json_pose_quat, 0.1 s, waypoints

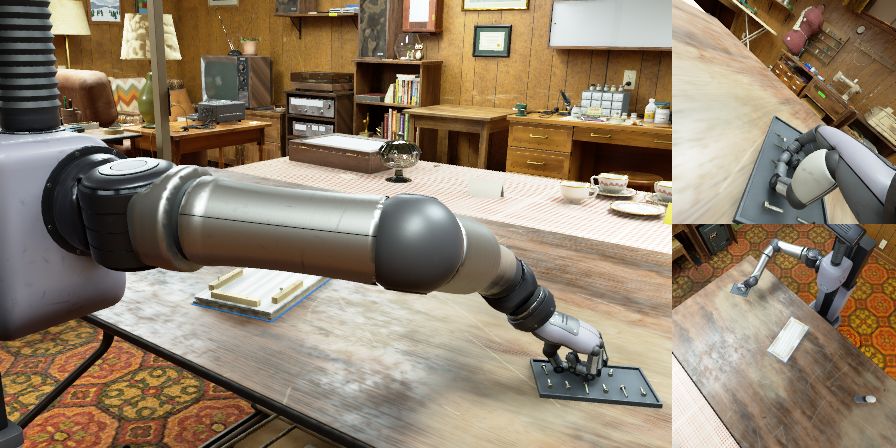R 524 -481 1, 27 -4 -96, 28 -95 12, 0, tips 15 34 90, 16 45 91, 5 36 59, -8 34 53. Base. Camera -302 -706 438, 76 59 -27, 62 -79 1
{"arm": {"position": [0.524, -0.481, 0.001], "rotation": [0.040, 0.980, 0.146, 0.132], "gripper": 0.000, "thumb": [0.015, 0.034, 0.090], "index": [0.016, 0.045, 0.091], "middle": [0.005, 0.036, 0.059], "ring": [-0.008, 0.034, 0.053]}, "base": [0.000, 0.000, 0.000]}

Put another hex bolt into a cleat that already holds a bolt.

{"arm": {"position": [0.524, -0.481, 0.003], "thumb": [0.014, 0.033, 0.090], "middle": [0.005, 0.036, 0.060]}}
